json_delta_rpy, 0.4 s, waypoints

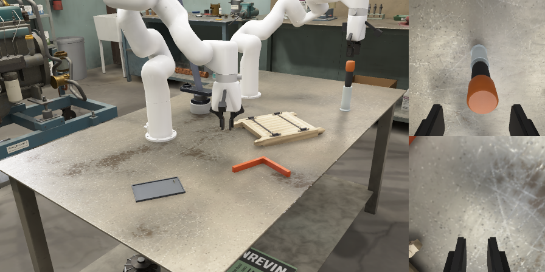R 358 -288 110, 4 -6 -100, -89 -45 -1, 20. L 556 384 271, 0 0 -100, -2 -100 0, 62. Camera 1088 -1303 596, -58 71 -39, 78 62 -3

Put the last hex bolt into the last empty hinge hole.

{"right": {"position": {"x": 5.1, "y": -165.4, "z": -16.3}, "rotation": {"roll": -10.1, "pitch": -4.7, "yaw": 15.7}}, "left": {"position": {"x": 0.0, "y": 0.1, "z": 0.1}}}
